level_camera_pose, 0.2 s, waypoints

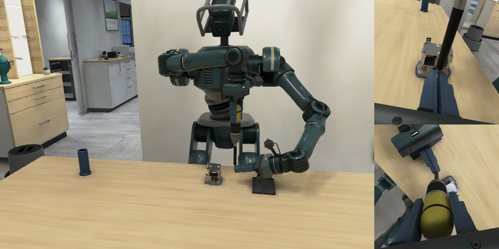R 161 280 1023, 0 100 0, -56 0 -83, 35. L 170 471 1019, -90 26 35, 36 0 93, 2. Base. Camera 530, -1 28 96, 100 3 0
R540570506500600500444500417035 L543618505410526535536500593002 B500500500

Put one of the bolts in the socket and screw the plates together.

R540571506500600499443499418000 L543618505410526535536500593003
